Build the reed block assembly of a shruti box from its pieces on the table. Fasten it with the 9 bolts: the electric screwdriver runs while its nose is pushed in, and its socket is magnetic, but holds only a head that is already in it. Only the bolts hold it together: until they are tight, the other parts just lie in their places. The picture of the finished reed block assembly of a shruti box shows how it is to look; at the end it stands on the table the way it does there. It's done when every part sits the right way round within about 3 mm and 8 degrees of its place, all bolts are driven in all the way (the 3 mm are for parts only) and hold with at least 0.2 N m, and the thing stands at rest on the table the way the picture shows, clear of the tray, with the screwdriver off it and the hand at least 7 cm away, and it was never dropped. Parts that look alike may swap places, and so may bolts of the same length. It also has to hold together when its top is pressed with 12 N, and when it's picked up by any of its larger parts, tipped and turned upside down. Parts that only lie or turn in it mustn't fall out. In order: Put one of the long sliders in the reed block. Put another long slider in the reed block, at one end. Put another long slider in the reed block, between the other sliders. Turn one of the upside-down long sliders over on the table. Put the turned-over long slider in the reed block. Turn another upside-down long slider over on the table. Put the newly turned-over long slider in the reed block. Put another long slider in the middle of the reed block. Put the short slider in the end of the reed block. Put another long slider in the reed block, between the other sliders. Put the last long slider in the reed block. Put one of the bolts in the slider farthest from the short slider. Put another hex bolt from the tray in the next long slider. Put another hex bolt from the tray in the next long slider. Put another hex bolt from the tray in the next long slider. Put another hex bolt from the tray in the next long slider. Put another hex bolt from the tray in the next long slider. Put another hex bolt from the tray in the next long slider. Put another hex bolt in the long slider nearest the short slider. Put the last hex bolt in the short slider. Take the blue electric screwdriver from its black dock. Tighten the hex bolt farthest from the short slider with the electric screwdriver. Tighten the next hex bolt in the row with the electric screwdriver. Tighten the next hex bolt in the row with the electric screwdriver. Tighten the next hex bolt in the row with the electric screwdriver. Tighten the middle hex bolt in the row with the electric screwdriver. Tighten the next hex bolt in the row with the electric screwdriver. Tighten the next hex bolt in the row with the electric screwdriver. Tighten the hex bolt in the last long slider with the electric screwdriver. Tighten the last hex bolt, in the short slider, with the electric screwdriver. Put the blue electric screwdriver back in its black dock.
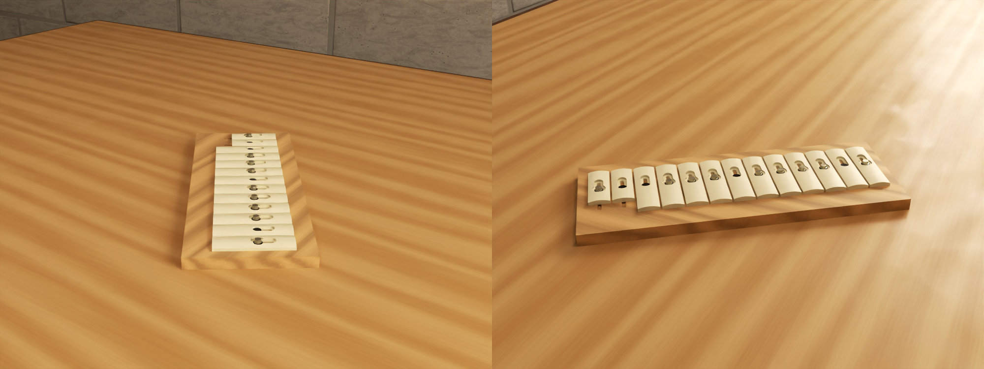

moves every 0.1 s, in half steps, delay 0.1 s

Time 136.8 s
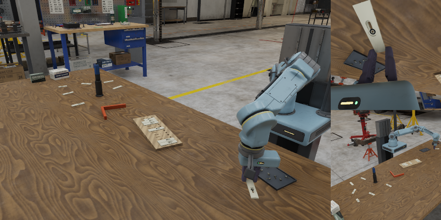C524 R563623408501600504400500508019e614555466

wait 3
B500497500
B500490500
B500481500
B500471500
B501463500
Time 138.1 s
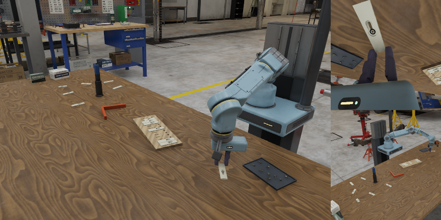C524 R546623428501600504400500507019e595555488

B500434500
B500433500
B500434500
B500437500
B501440500
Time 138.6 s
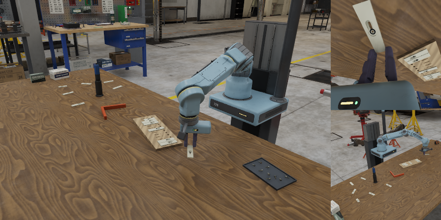C524 R520623458501600504400500507019e572555516

B501443500
B500448499
B500455500
B500463500
B500470500
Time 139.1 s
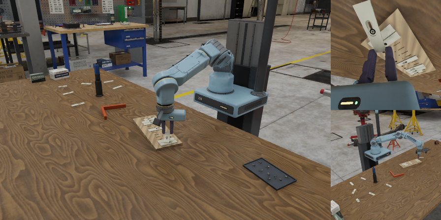C524 R501623481501600504400500508019e553555539

B500479500
B500489500
hold
hold
hold
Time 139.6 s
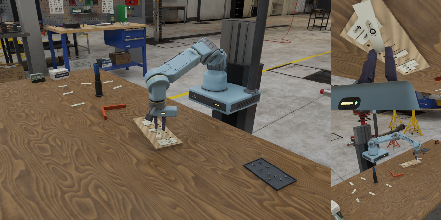C524 R495623488501600504400500508019e547555546

hold
hold
hold
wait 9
R500500500500498500500
R500496500500494500500
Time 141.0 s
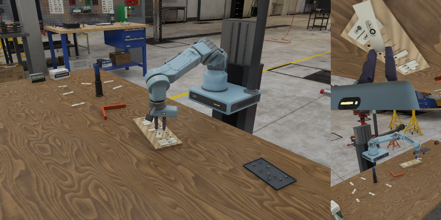C524 R495623488501600504400500507019e547555546

R497494500500488500500
R497494500500480500500
R496496498500472500500
R496496498500468500500
R496496498500464500500
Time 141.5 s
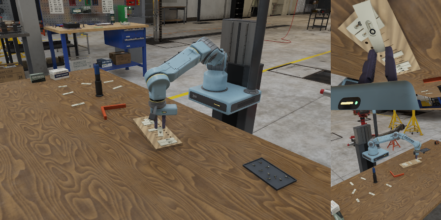C524 R494622488500600504401500489019e546554547

R496498498499464498500
R496498498499466498500
R496498498500464500500
R497498500500464500500
R496500498500464500500
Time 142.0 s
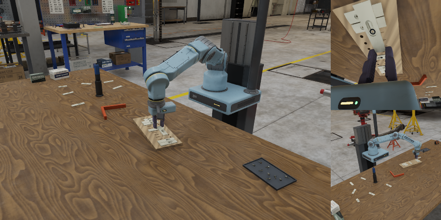C524 R493621487499600503410500456019e544553548

R496502498500464500500
R496502498500466500500
R497500500499466498500
R497502500500464500500
R497502500500464500500
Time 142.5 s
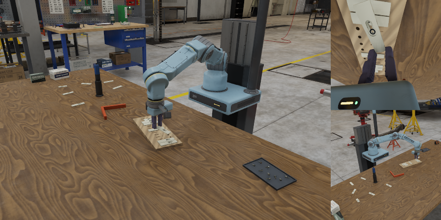C524 R492622487498600502430500429019e542553549

R496504498500464500500
R496502498500464500500
R499504498500464500500
R497504500500464500500
R496504501500466500500
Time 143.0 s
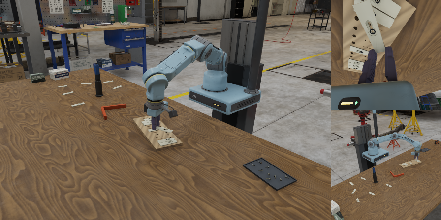C524 R491623487497600502459500409019e540553550

R497504500500464497500
R499506498500464497500
R497508500500464500500
R497508500500464500500
R497506500500464500500
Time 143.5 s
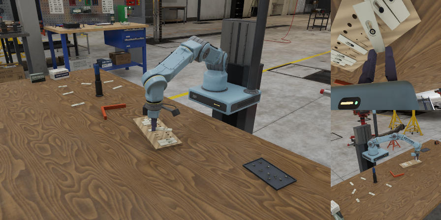C524 R491624487498600501492501400019e537553551

R497510500500464500500
R497510500500466500500
R497514500500466500500
R497516500500468500500
R497518500500472500500
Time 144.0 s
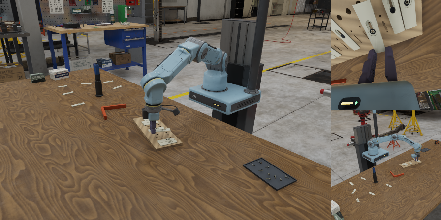C524 R490627486498600500525501403019e535554551

R498520501500476500500
R500522500500484500500
R500518500500492500500
R500512500
hold
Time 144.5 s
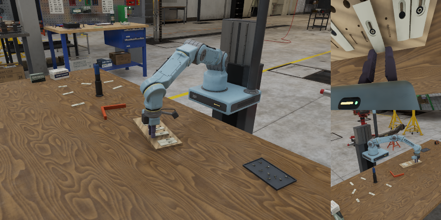C524 R489632486498600500540501409019e534556551

hold
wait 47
R500504500
R500508500
R500508500500498500500
R500504500
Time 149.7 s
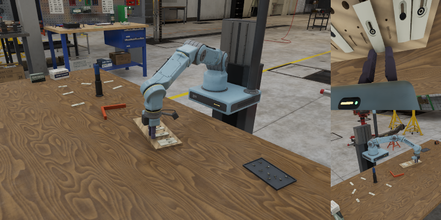C524 R489633486498600500540501408019e534557551

R500502500
hold
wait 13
R500500500500502500500
hold
hold
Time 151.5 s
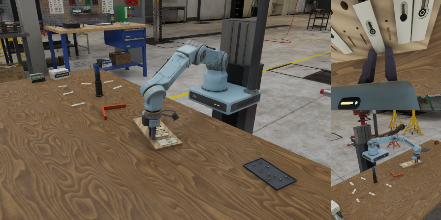C524 R489634486498600500540501409019e534557551

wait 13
R500502500
R500504500
hold
R500500500500500500514
R500500500500500500505
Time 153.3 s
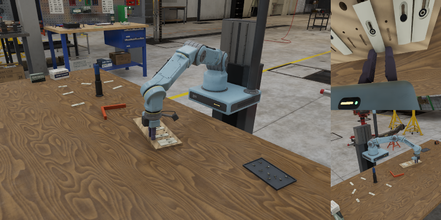C524 R489635486498600500540501408019e533558551

hold
hold
hold
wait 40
R496500498
R494500495
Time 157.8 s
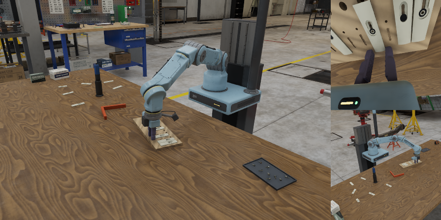C524 R489635486498600500540501408024e533558551

R491500494
R492500496
hold
R497498500500500500485
R497498502500498497500
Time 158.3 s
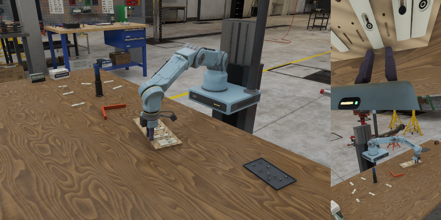C524 R488634485498600500540501408024e532561551

R496500505
R498500507500498497500
R499500506500496497500
R501500504
R505500504
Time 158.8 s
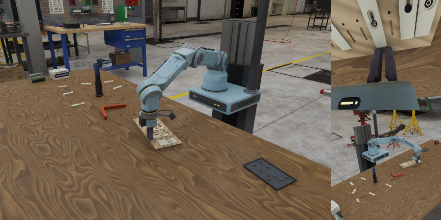C524 R487634487500600500543500409008e531561551

R508498504
R508500504
R508502504
R507500502
hold
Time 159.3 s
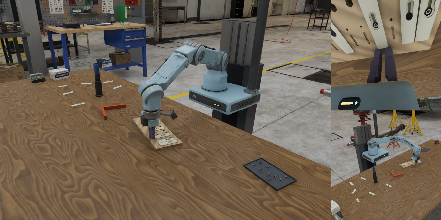C524 R489634488500600500543500410008e532558552

hold
R499500498
R496500498
hold
hold
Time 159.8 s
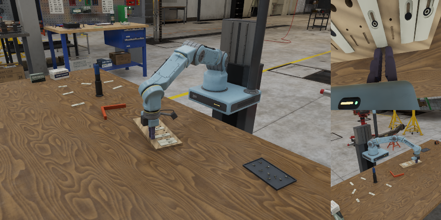C524 R489634487500600500543500410008e532558552

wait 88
R498490501500502500500
R498476507
R489464526500510497500
R481460549502522493500
R474460569503530490500
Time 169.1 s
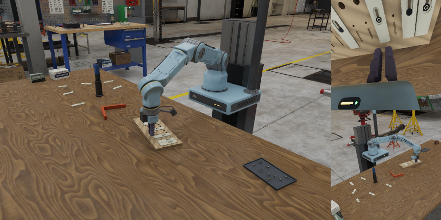C524 R488630490501600500539500408008e532554553

R471466579503532488500
R469474583503534488500
R467480584502536489520
R470484581502536489500
R468486581501536487500
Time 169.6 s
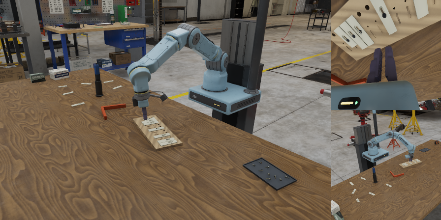C524 R480621511511599501509500400012e527539564

R468488581501534487500
R469490583499534488500
R469492583499536488500
R468492581497534490500
R467492584496534488500
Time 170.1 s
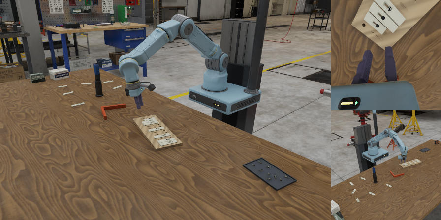C524 R471618533522597494475500403028e520530576

R470492587496536488500
R469494583494534489500
R469496583494534489500
R469496583493534490500
R470496584494536492500
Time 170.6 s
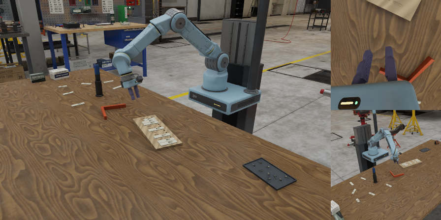C524 R462617556528594481445500416028e512525589

R470496587494536492500
R470498584491534492500
R470500584490534493500
R470500584490536493500
R472500583490536493500
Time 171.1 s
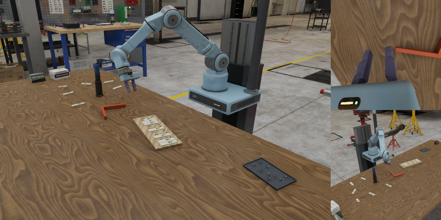C524 R453616579526590465421500439028e506522604

R470502584491534494500
R470502581491534494500
R470502584489534496500
R470502587488536497500
R470504584489536498500
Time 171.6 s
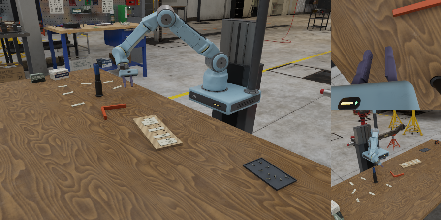C524 R445616602517585449405500469028e500523619

R470504581489534498500
R469504583489534498500
R468506585488536501500
R470506584488536501500
R473508585488536501500
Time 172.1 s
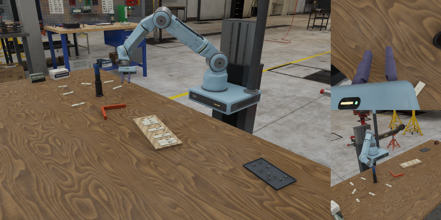C524 R436617625499578438400500502028e496525634

R472510583490534503500
R472512583490534503500
R471514586488536504500
R471518586489536506500
R470522581489534506500
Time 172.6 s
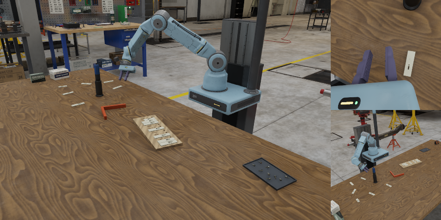C524 R428620648475571434406500535028e493530649

R475524571492530506500
R479526560494526505500
R485528541495518504500
R492526523497510502500
R499516508
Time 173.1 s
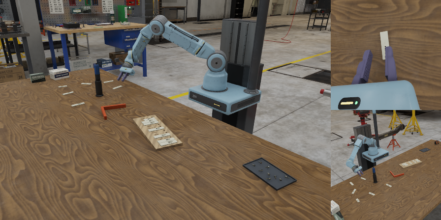C524 R422627666456564438418500558028e490538659

R500506503500502500500
hold
hold
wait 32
R500502500
R503510500
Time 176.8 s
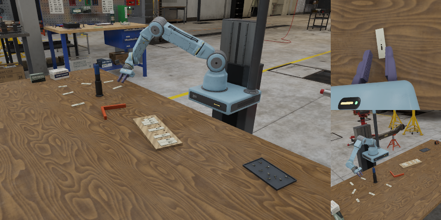C524 R422629667454564438420500560028e489540660

R503516500501500502500
R503518500
R503518500
R504516502
R503514500
